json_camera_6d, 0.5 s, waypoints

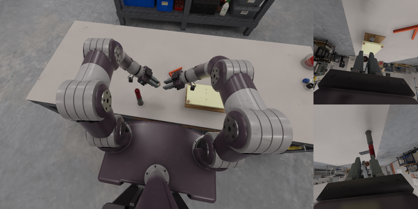R 57 -118 780, -71 18 68, -15 91 -40, 29. L 0 -125 785, 70 39 60, 16 -90 40, 17. Base. Camera 930, 0 -40 -92
{"right": {"position": [0.057, -0.118, 0.780], "rotation": [0.691, 0.383, 0.613, -0.150, 0.905, -0.397], "gripper": 0.029}, "left": {"position": [0.000, -0.125, 0.785], "rotation": [-0.693, 0.183, 0.698, 0.163, -0.903, 0.399], "gripper": 0.017}, "base": [0.000, 0.000, 0.000]}

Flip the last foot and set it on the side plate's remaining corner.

{"right": {"position": [0.035, -0.120, 0.785], "rotation": [0.691, 0.384, 0.613, -0.150, 0.905, -0.397], "gripper": 0.029}, "left": {"position": [0.000, -0.125, 0.786], "rotation": [-0.693, 0.183, 0.697, 0.163, -0.902, 0.399], "gripper": 0.000}, "base": [0.000, 0.000, 0.000]}
